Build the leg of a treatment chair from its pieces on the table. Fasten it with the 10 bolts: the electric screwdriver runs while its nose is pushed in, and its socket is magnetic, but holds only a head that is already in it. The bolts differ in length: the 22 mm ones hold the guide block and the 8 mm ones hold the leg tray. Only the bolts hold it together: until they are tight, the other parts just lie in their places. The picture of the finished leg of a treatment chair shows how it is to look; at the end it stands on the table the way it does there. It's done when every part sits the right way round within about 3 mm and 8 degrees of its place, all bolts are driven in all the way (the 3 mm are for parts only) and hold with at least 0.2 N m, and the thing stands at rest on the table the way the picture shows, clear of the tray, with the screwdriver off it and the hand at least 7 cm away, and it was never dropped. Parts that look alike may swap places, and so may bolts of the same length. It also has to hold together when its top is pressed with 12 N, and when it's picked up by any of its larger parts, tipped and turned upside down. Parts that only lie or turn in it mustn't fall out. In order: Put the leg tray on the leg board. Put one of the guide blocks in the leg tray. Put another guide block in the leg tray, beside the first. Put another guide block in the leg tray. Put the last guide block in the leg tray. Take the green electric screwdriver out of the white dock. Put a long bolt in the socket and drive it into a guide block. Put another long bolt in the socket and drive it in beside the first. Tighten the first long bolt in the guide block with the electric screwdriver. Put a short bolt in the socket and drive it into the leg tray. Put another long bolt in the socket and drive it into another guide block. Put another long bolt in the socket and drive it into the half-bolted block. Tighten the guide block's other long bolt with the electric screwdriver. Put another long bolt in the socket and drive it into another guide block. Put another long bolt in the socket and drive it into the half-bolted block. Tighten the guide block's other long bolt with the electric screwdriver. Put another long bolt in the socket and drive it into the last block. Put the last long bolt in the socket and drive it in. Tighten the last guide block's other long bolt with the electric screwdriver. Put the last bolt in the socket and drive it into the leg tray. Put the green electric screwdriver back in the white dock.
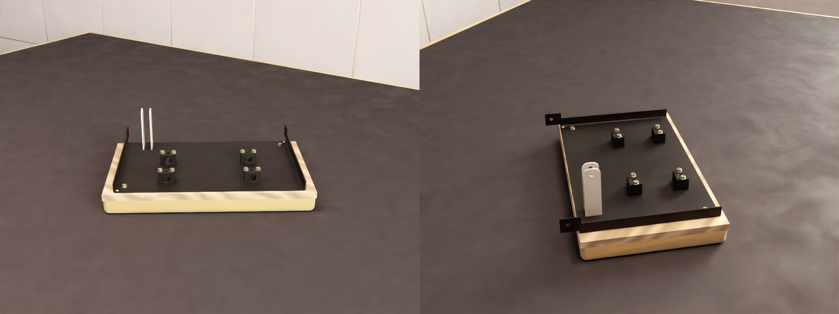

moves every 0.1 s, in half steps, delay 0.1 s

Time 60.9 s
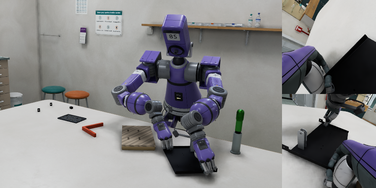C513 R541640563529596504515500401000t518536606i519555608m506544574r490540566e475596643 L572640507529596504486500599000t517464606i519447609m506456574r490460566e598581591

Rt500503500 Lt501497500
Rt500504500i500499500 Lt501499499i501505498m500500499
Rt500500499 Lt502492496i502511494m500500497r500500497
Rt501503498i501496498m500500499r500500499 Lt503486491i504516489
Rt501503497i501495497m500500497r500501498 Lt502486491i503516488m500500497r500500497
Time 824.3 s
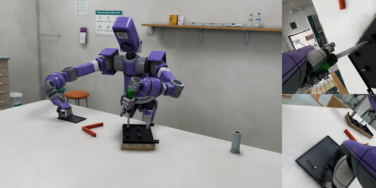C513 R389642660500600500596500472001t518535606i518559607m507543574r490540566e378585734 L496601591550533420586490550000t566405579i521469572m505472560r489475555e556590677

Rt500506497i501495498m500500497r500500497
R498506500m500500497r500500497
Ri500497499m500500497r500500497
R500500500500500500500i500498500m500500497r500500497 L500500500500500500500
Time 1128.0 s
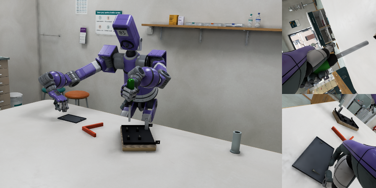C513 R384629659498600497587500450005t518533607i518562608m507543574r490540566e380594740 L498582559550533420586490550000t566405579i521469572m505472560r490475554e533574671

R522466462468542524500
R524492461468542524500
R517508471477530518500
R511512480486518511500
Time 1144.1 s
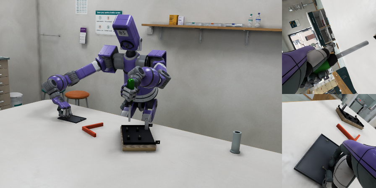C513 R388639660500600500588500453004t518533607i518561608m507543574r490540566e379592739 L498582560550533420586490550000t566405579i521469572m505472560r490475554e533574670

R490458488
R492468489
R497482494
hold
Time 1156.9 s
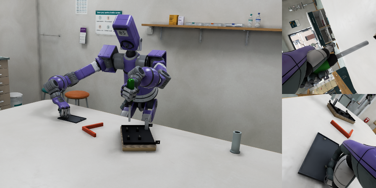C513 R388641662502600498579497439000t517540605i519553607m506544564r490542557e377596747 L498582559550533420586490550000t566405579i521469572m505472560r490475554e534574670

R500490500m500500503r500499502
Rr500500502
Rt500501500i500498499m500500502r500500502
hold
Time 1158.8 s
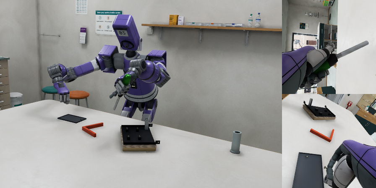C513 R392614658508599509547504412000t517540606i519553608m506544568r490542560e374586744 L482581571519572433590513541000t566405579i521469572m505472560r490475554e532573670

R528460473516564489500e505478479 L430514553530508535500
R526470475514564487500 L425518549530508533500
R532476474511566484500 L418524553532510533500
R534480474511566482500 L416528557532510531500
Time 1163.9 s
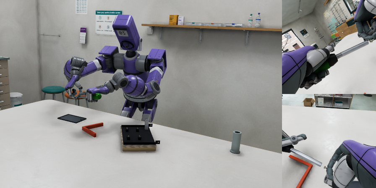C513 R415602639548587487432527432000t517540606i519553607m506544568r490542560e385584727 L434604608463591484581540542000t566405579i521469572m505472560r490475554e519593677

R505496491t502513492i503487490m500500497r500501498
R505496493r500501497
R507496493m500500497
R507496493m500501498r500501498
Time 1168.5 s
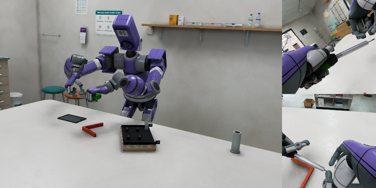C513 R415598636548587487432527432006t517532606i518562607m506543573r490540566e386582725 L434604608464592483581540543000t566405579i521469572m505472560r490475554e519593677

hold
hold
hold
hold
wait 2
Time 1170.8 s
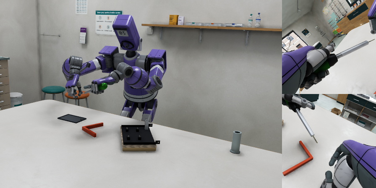C513 R413604645524597503476509403006t517531606i518562607m506543573r490540566e380583733 L447588598477592468584535541000t566405579i521469572m505472560r490475554e523582672

R495552539482432523500 L581446450471492471500
R495564539481436521500 L579458454470492469500
R494576538479438520500 L579468454470490467500
R496580533480446514500 L574476457472490466500
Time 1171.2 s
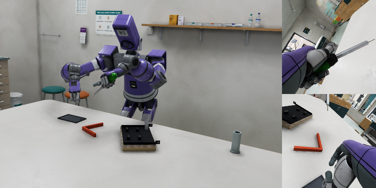C513 R412617653508600497522495402006t517531606i518562607m506543573r490540566e375589745 L464579587499586448588525539000t566405579i521469572m505472560r490475554e529575671

R496586527485460509500 L572484455472490466500
R497574517491478506500 L568492458472492468500
R497552509496490503500 L562500459472492468500
R498526502 L558504462474492468500
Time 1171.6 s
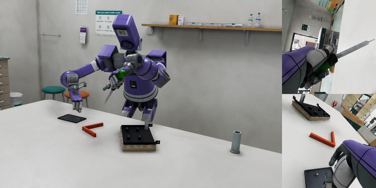C513 R411631657504599491541490409006t517531606i518562607m506543573r490540566e374594752 L479577577521571433590513541000t566405579i521469572m505472560r490475554e534573670

R498510502 L553512465476492468500
L549522465476492468500
R500500500 L543532466476492468500
L537538469479492469500
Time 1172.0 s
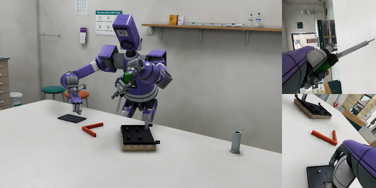C513 R411633657504599491541490409006t517531606i518562607m506543573r490540566e374595753 L490580569539552424589499545000t566405579i521469572m505472560r490475554e536575671

L534546474479492471500
L527552481484494476500
L522552486489496484500
L516542489494498491500
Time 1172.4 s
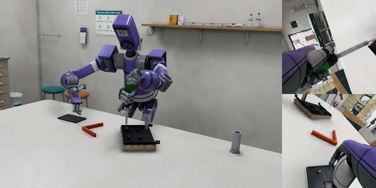C513 R411633657504599491541490409006t517531606i518562607m506543573r490540566e374595752 L496590564550534420586490550000t566405579i521469572m505472560r490475554e537581672

L507528495
L502514500
L500506502
L500500502
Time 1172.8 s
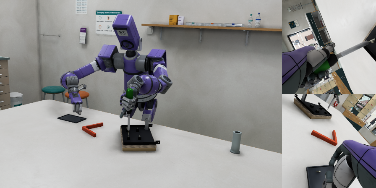C513 R411633657504599491541490409006t517531606i518562607m506543573r490540566e374595752 L497594563551532420586489550000t566405579i521469572m505472560r490475554e537583673

hold
hold
hold
hold
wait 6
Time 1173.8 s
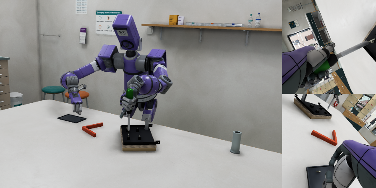C513 R411633657504599491541490409006t517531606i518562607m506543573r490540566e374595752 L497594563551533420586489550000t566405579i521469572m505472560r490475554e537583673

hold
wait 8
L500498500500500502500
hold
hold
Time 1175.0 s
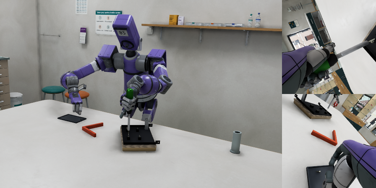C513 R411633657504599491541490409006t517531606i518562607m506543573r490540566e374595752 L497594563550533420586490550000t566405579i521469572m505472560r490475554e537583673

hold
hold
hold
hold
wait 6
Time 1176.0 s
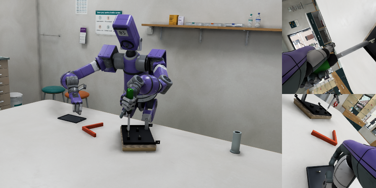C513 R411633657504599491541490409006t517531606i518562607m506543573r490540566e374595752 L497594563550533420586490550000t566405579i521469572m505472560r490475554e537583673

hold
hold
hold
hold
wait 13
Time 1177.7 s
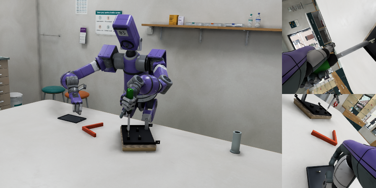C513 R411633657504599491541490409006t517531606i518562607m506543573r490540566e374595752 L497594563550533420586490550000t566405579i521469572m505472560r490475554e537583673

Le504494497
L498502502
L498504502
L498506502
L498506502
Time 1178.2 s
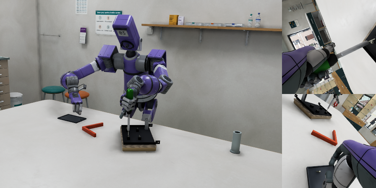C513 R411633657504599491541490409006t517531606i518562607m506543573r490540566e374595752 L497595564550533420586490550000t566405579i521469572m505472560r490475554e537583673

L500506500
L500506500
L500508500
L500512502
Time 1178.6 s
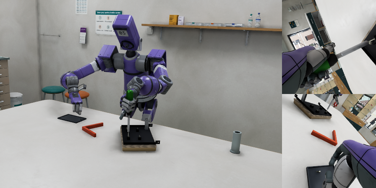C513 R411633657504599491541490409006t517531606i518562607m506543573r490540566e374595752 L497596564550533420586490550000t566405579i521469572m505472560r490475554e537583673

L500498500
hold
L498488500
hold
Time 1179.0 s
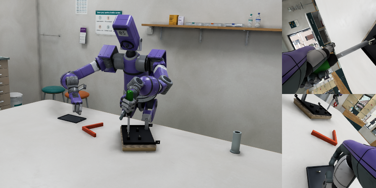C513 R411633657504599491541490409006t517531606i518562607m506543573r490540566e374595752 L497596563550533420586490550000t566405579i521469572m505472560r490475554e537583673

hold
hold
hold
hold
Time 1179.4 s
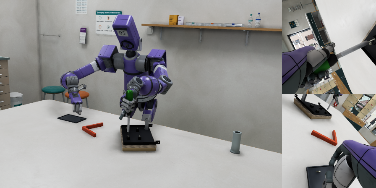C513 R411633657504599491541490409006t517531606i518562607m506543573r490540566e374595752 L497596564550533420586490550000t566405579i521469572m505472560r490475554e537583673

hold
hold
hold
hold
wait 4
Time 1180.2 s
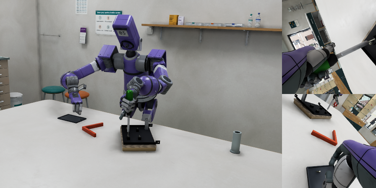C513 R411633657504599491541490409006t517531606i518562607m506543573r490540566e374595752 L497596564550533420586490550000t566405579i521469572m505472560r490475554e537583673

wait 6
L500498502
L501498504
L503500504
L500502502
L500504500
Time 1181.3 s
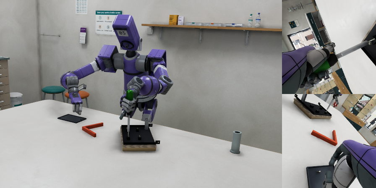C513 R411633657504599491541490409006t517531606i518562607m506543573r490540566e374595752 L497596564550533420586490550000t566405579i521469572m505472560r490475554e538584673

L500508500
L502514500
L500498500
hold
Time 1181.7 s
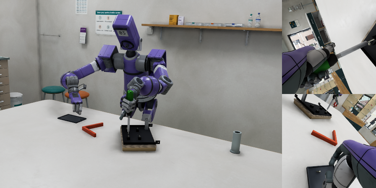C513 R411633657504599491541490409006t517531606i518562607m506543573r490540566e374595752 L497596564550533420586490550000t566405579i521469572m505472560r490475554e538584673

hold
hold
hold
hold
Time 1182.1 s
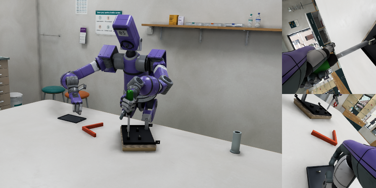C513 R411633657504599491541490409006t517531606i518562607m506543573r490540566e374595752 L497596564550533420586490550000t566405579i521469572m505472560r490475554e538584673

hold
hold
hold
hold
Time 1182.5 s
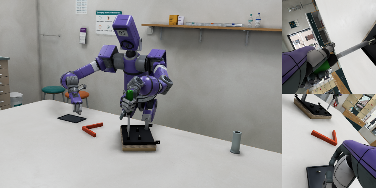C513 R411633657504599491541490409006t517531606i518562607m506543573r490540566e374595752 L497596564550533420586490550000t566405579i521469572m505472560r490475554e538584673

hold
hold
hold
hold
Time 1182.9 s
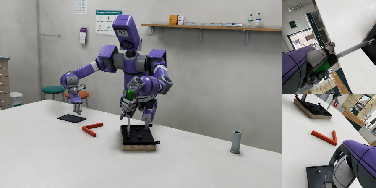C513 R411633657504599491541490409006t517531606i518562607m506543573r490540566e374595752 L497596564550533420586490550000t566405579i521469572m505472560r490475554e538584673

hold
hold
hold
hold
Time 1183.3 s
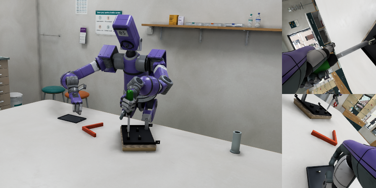C513 R411633657504599491541490409006t517531606i518562607m506543573r490540566e374595752 L497596564550533420586490550000t566405579i521469572m505472560r490475554e538584673

hold
hold
hold
hold
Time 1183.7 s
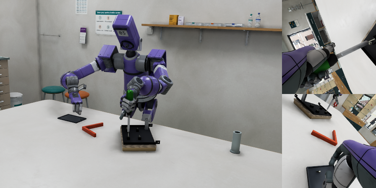C513 R411633657504599491541490409006t517531606i518562607m506543573r490540566e374595752 L497596564550533420586490550000t566405579i521469572m505472560r490475554e538584673

L500502500
L500504500
L500506500
L500506500
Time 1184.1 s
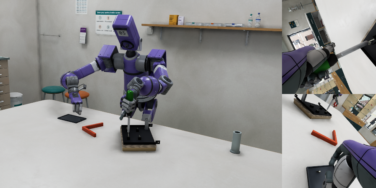C513 R411633657504599491541490409006t517531606i518562607m506543573r490540566e374595752 L497597564550533420586490550000t566405579i521469572m505472560r490475554e537584673

L500508502
L500510502
L500508502
L500506500
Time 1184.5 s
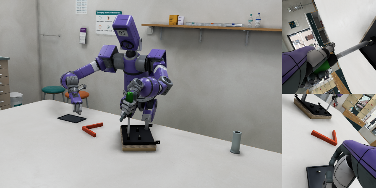C513 R411633657504599491541490409006t517531606i518562607m506543573r490540566e374595752 L497599564550533420586490550000t566405579i521469572m505472560r490475554e538585673

L500506500
L500506500
hold
hold
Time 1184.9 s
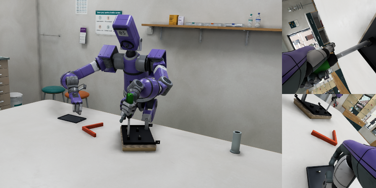C513 R411633657504599491541490409006t517531606i518562607m506543573r490540566e374595752 L497600564550533420586490550000t566405579i521469572m505472560r490475554e537585673

hold
hold
hold
hold
hold
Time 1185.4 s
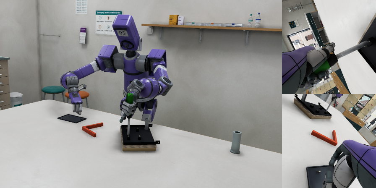C513 R411633657504599491541490409006t517531606i518562607m506543573r490540566e374595752 L497600564550533420586490550000t566405579i521469572m505472560r490475554e537585673

hold
hold
hold
hold
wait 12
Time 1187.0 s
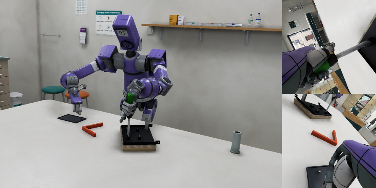C513 R411633657504599491541490409006t517531606i518562607m506543573r490540566e374595752 L497600564550533420586490550000t566405579i521469572m505472560r490475554e537585673

hold
hold
hold
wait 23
L500504500
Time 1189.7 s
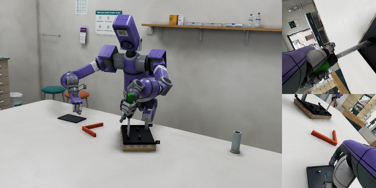C513 R411633657504599491541490409006t517531606i518562607m506543573r490540566e374595752 L497600564550533420586490550000t566405579i521469572m505472560r490475554e537585673

L500510500
L500516502
L500518500
L500516500
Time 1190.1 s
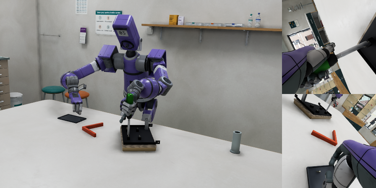C513 R411633657504599491541490409006t517531606i518562607m506543573r490540566e374595752 L497601564550533420586490550000t566405579i521469572m505472560r490475554e537586673

hold
hold
L502514500
hold
